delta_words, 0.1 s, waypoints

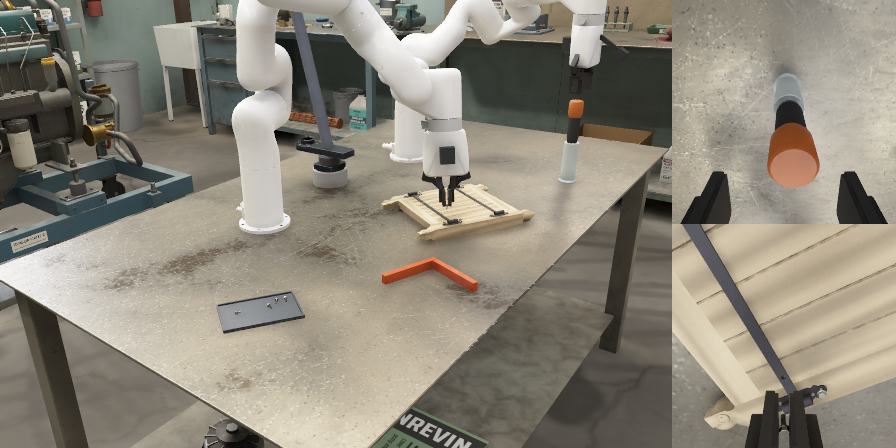R 237 506 1332, 4 99 -12, 100 -5 -8, 6. L 638 325 1650, 0 100 0, -64 0 -77, 62. Camera 596, -1 39 92, 100 3 0

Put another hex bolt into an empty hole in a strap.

R down 2 tipaway 0 close 6 L up 1 tipaway 0
